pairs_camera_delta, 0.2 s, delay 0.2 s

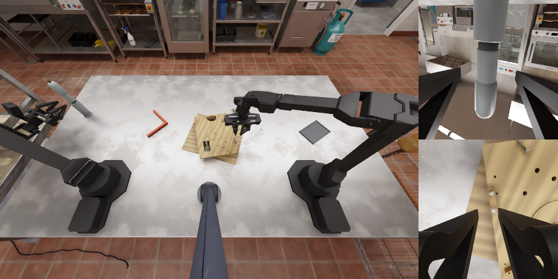R 138 -31 665, -3 56 83, -100 5 -6, 20. L -747 -175 695, 41 -80 44, -91 -36 21, 56. Head 0 60. Camera 1412, 0 -50 -87

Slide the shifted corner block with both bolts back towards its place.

R: position x=-7 y=+18 z=+11 rotation rx=+3.8 ry=-2.0 rz=-5.4 | L: position x=+0 y=+0 z=+0
